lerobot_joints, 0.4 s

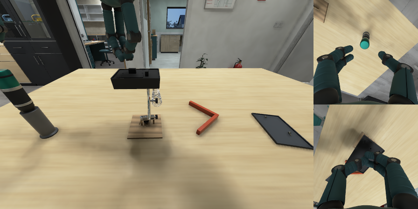R joints 101 21 -67 77 90 -96 36, 457 69 239, 0 -1 -100, 76 65 -1, 0, tips 0 -2 138, 12 5 141, -12 5 141. L joints 85 89 -65 102 104 -93 -25, 435 371 280, -1 -3 -100, -51 86 -2, 59, tips 0 39 146, 12 -38 146, -12 -37 146. Torso joints 476. Base. Head 0 35. Camera 196 0 286, 82 0 -57, 0 -100 0
{"right_j1.pos": 100.6, "right_j2.pos": 21.0, "right_j3.pos": -67.2, "right_j4.pos": 76.6, "right_j5.pos": 90.1, "right_j6.pos": -96.3, "right_j7.pos": 35.8, "right_grip.pos": 0, "right_thumb_x.pos": 0.0, "right_thumb_y.pos": -2.2, "right_thumb_z.pos": 137.8, "right_index_x.pos": 11.5, "right_index_y.pos": 5.5, "right_index_z.pos": 141.3, "right_middle_x.pos": -11.5, "right_middle_y.pos": 5.2, "right_middle_z.pos": 141.3, "left_j1.pos": 85.4, "left_j2.pos": 88.7, "left_j3.pos": -64.9, "left_j4.pos": 102.2, "left_j5.pos": 104.0, "left_j6.pos": -92.7, "left_j7.pos": -24.8, "left_grip.pos": 47, "left_thumb_x.pos": 0.0, "left_thumb_y.pos": 39.0, "left_thumb_z.pos": 145.6, "left_index_x.pos": 11.5, "left_index_y.pos": -37.5, "left_index_z.pos": 146.4, "left_middle_x.pos": -11.5, "left_middle_y.pos": -37.3, "left_middle_z.pos": 146.2, "t1.pos": 476.2, "forward.pos": 0.0, "left.pos": 0.0, "turn_left.pos": 0.0, "pan.pos": 0.1, "tilt.pos": 35.1}

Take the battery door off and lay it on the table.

{"right_j1.pos": 100.4, "right_j2.pos": 21.1, "right_j3.pos": -67.2, "right_j4.pos": 76.6, "right_j5.pos": 90.0, "right_j6.pos": -96.3, "right_j7.pos": 35.8, "right_grip.pos": 12, "right_thumb_x.pos": 0.0, "right_thumb_y.pos": -17.2, "right_thumb_z.pos": 144.7, "right_index_x.pos": 11.5, "right_index_y.pos": 16.5, "right_index_z.pos": 146.3, "right_middle_x.pos": -11.5, "right_middle_y.pos": 16.2, "right_middle_z.pos": 146.3, "left_j1.pos": 85.4, "left_j2.pos": 88.7, "left_j3.pos": -64.9, "left_j4.pos": 102.2, "left_j5.pos": 104.0, "left_j6.pos": -92.7, "left_j7.pos": -24.8, "left_grip.pos": 48, "left_thumb_x.pos": 0.0, "left_thumb_y.pos": 40.0, "left_thumb_z.pos": 145.3, "left_index_x.pos": 11.5, "left_index_y.pos": -37.8, "left_index_z.pos": 146.5, "left_middle_x.pos": -11.5, "left_middle_y.pos": -37.6, "left_middle_z.pos": 146.3, "t1.pos": 476.2, "forward.pos": 0.2, "left.pos": 0.0, "turn_left.pos": 0.0, "pan.pos": 0.1, "tilt.pos": 35.1}
